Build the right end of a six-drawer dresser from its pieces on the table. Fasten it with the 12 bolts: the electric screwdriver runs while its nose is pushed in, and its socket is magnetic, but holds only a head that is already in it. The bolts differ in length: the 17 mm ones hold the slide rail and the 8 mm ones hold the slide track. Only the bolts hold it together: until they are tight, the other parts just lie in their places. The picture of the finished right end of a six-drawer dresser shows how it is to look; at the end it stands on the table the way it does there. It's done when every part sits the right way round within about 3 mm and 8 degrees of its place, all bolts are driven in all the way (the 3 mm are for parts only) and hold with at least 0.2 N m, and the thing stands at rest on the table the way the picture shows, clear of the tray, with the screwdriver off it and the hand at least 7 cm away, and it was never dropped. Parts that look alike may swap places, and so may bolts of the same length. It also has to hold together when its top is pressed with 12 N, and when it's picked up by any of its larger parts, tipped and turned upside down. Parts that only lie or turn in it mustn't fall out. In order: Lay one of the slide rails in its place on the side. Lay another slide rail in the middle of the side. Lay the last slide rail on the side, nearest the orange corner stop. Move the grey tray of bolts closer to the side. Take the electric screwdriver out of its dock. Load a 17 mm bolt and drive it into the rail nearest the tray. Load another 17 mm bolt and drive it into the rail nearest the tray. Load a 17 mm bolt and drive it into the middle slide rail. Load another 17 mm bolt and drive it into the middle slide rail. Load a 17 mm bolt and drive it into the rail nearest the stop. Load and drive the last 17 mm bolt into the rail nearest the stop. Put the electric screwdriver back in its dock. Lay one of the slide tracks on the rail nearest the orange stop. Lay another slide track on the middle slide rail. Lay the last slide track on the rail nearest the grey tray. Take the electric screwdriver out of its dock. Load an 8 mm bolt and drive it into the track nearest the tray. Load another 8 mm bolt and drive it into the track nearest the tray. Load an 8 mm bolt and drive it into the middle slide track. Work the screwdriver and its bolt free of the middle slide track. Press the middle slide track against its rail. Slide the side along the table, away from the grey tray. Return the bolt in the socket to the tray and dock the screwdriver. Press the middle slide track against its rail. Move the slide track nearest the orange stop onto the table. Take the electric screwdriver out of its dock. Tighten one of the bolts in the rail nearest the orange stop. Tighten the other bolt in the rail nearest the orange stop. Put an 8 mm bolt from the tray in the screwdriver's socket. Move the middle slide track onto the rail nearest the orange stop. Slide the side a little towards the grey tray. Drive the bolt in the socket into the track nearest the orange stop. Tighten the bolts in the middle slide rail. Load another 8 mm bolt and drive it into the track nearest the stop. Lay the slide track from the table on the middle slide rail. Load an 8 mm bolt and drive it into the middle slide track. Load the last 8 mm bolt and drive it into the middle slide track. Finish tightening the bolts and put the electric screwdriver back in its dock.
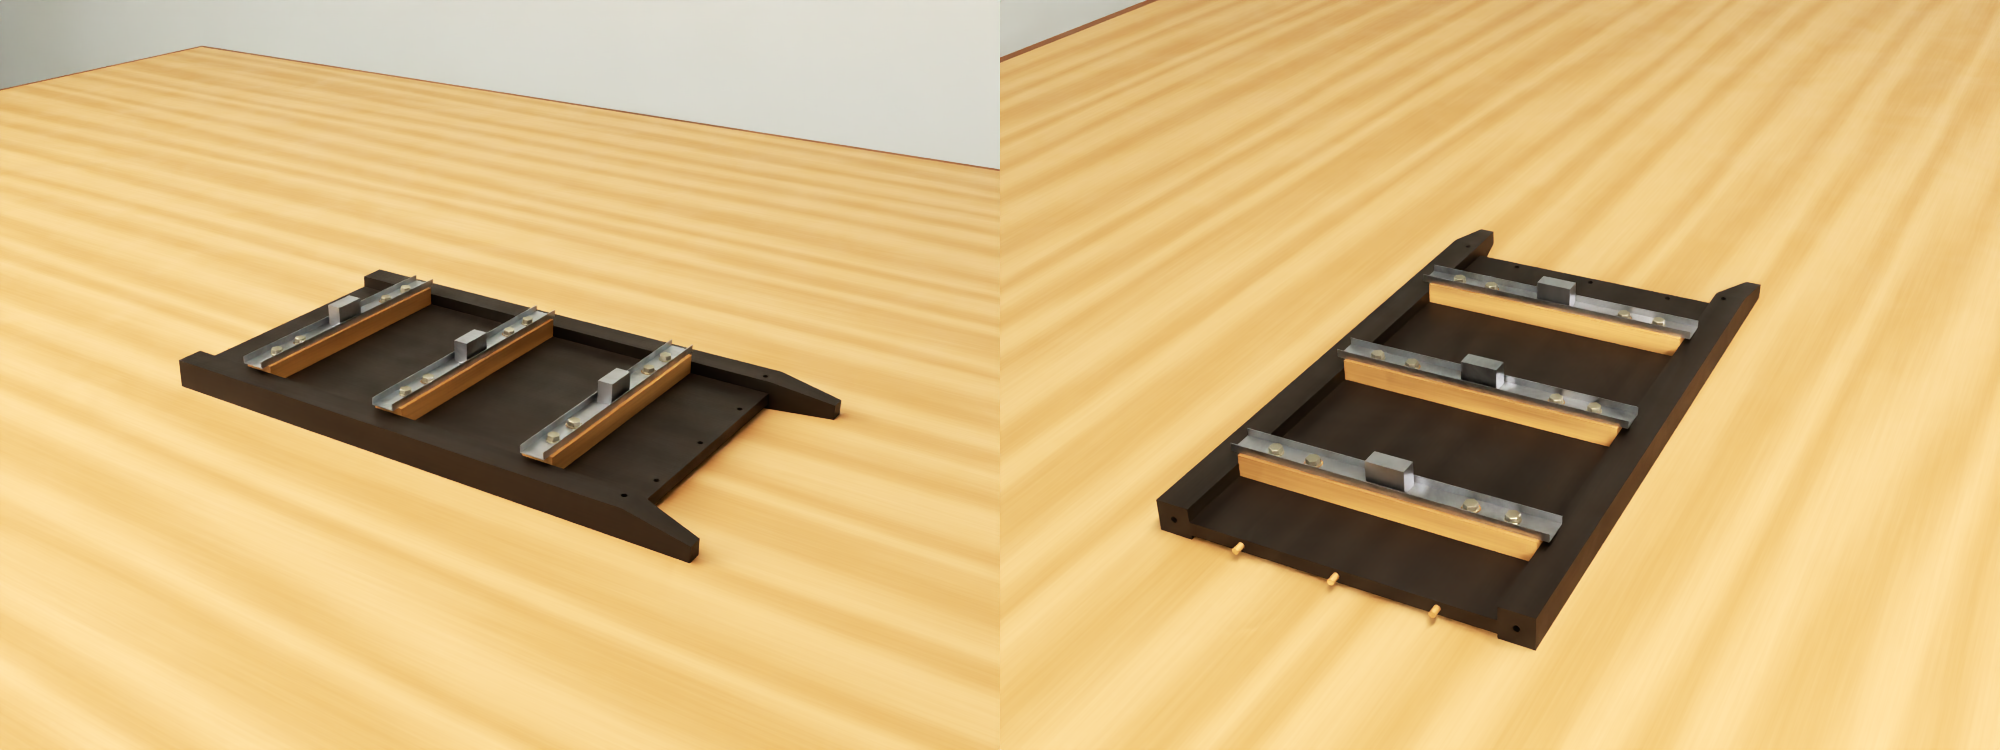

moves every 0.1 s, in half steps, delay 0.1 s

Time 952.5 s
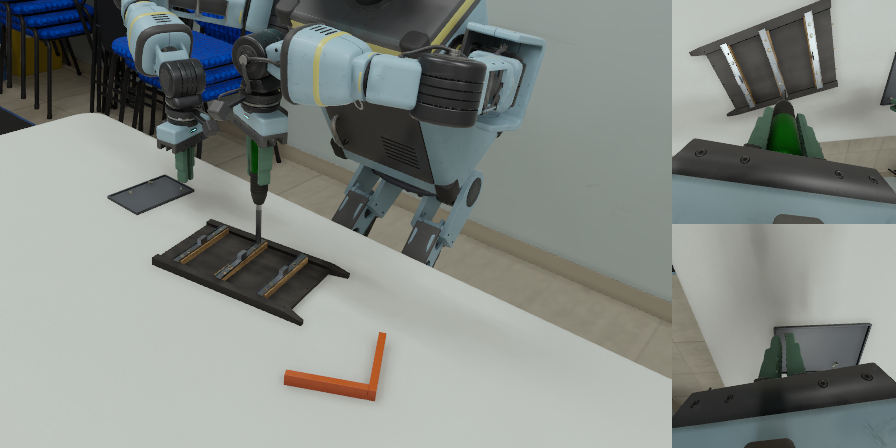C530 R431668577500600501452501412008e396585640 L473637523500600500448500585031e541579488

hold
hold
hold
hold
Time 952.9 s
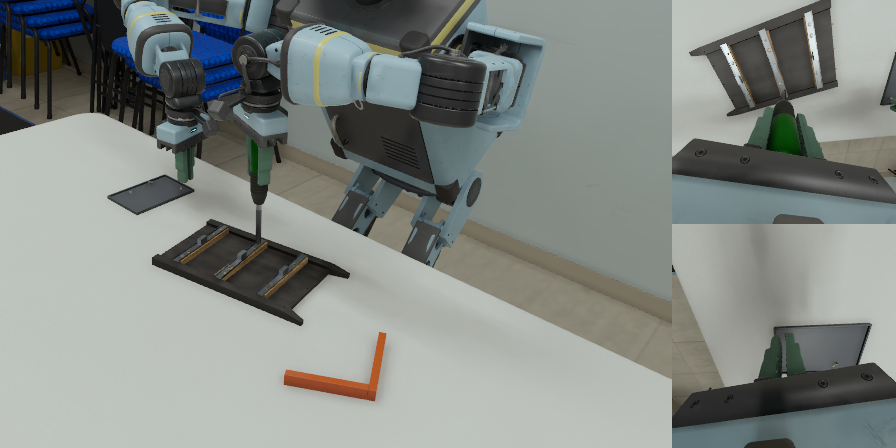C530 R431668577500600501452501412008e396585640 L473637523500600500448500585031e541579488

hold
hold
hold
R500500500500500500504
